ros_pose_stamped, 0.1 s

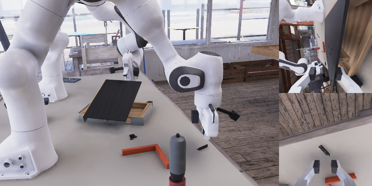R 650 -434 62, 0 0 -100, -27 -96 0, 24. L 451 69 155, -41 -85 -35, 12 33 -94, 39. Camera 260 -1189 486, 19 93 -31, 98 -21 -4
right_pose: {position: {x: 0.6497, y: -0.4342, z: 0.0624}, orientation: {x: 0.991, y: -0.135, z: -0.001, w: 0.001}}
right_gripper: {position: 0.0236}
left_pose: {position: {x: 0.4513, y: 0.0695, z: 0.1547}, orientation: {x: -0.169, y: -0.803, z: 0.555, w: 0.136}}
left_gripper: {position: 0.0394}

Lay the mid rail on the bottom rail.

right_pose: {position: {x: 0.6498, y: -0.4341, z: 0.0624}, orientation: {x: 0.991, y: -0.135, z: -0.001, w: 0.001}}
left_pose: {position: {x: 0.4531, y: 0.0731, z: 0.1455}, orientation: {x: -0.170, y: -0.805, z: 0.553, w: 0.135}}
left_gripper: {position: 0.0453}
